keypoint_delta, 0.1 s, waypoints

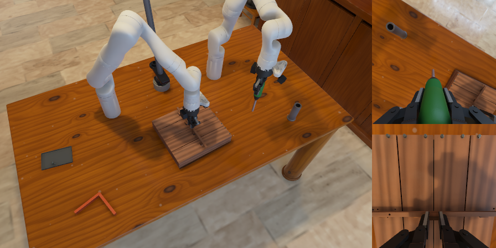R 32 1101 786, 1 100 0, 51 -1 -86, 17. L 336 903 841, 2 100 0, -54 1 -84, 37. Camera 1966, 0 82 58, 100 -1 0

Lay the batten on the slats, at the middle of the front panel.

R501510500509500486492500515 L500499501520500530480501468
